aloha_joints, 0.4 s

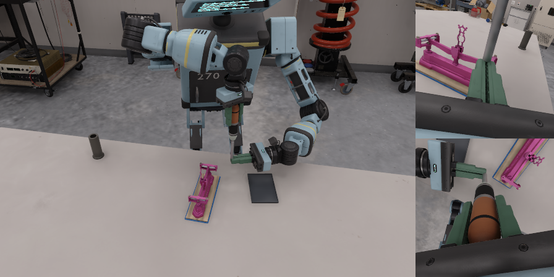R joints 145 11 -107 90 -62 80 45, 477 -4 284, 0 1 -100, 46 -89 -1, 30. L joints 53 30 -46 94 127 -44 93, 477 7 110, 8 -100 0, -100 -8 1, 2. Torso joints 410. Base. Camera 1341 -170 861, -80 7 -60, 9 100 0
[0.919, 0.528, -0.801, 1.636, 2.217, -0.775, 1.631, 0.02, 2.524, 0.194, -1.868, 1.574, -1.080, 1.396, 0.785, 0.27, 0.410, 0.000, 0.000, 0.000]

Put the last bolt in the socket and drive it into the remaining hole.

[0.916, 0.526, -0.799, 1.639, 2.221, -0.774, 1.628, 0.00, 2.527, 0.195, -1.868, 1.582, -1.083, 1.394, 0.791, 0.00, 0.410, 0.000, 0.000, 0.000]
